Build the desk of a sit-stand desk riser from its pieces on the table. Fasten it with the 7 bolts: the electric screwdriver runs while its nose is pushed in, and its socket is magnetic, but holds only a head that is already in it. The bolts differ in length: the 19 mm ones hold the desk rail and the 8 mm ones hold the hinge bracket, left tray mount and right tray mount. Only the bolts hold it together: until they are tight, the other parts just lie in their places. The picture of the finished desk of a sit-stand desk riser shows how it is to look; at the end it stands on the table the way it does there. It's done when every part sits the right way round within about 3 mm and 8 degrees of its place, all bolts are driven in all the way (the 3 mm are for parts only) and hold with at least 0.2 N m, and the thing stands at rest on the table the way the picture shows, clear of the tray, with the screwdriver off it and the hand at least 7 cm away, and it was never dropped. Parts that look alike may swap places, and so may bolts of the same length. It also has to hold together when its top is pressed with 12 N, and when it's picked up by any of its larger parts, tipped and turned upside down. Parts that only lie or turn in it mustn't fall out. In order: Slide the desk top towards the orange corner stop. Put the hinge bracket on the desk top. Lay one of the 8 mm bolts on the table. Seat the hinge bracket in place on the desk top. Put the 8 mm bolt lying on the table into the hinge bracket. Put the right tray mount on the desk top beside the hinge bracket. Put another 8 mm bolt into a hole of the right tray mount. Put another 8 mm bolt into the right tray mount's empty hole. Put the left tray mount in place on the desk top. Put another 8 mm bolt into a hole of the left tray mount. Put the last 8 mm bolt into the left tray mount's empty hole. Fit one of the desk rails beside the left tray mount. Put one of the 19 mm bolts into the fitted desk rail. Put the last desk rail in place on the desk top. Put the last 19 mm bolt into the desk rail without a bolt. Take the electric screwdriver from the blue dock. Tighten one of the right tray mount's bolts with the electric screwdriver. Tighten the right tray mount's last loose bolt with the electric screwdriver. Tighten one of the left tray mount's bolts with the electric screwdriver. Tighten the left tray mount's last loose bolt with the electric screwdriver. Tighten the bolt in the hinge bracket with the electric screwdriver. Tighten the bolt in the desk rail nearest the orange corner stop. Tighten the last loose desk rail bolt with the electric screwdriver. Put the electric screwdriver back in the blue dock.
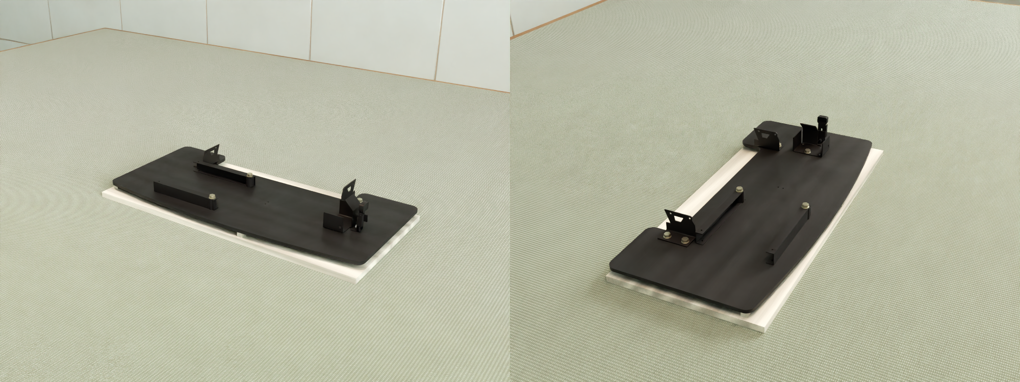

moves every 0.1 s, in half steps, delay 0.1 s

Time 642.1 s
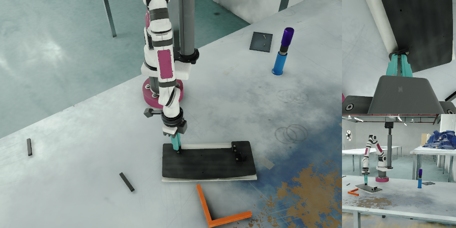C549 R494708388504600499458501409006

hold
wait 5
R500502500
R500506500
R500512500
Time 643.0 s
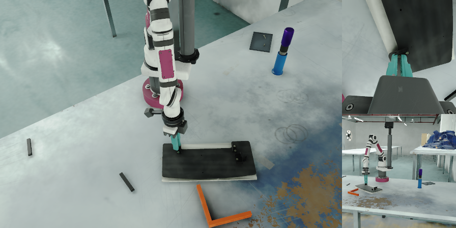C549 R494708388504600499458500409006

R500512500
hold
hold
hold
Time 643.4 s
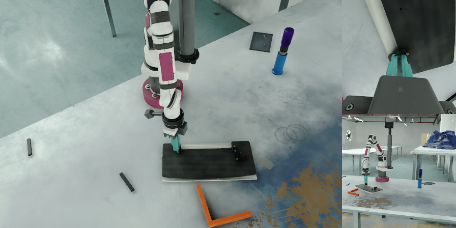C549 R494710388504600499458500409006

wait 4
R500502500500500500514
R500502500500500500504
hold
hold
hold
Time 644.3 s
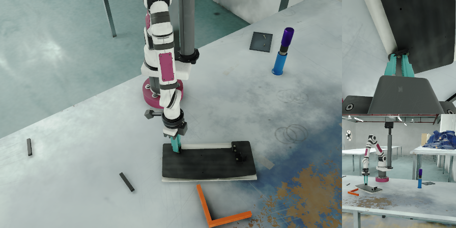C549 R494710388504600499458500409010

hold
hold
hold
hold
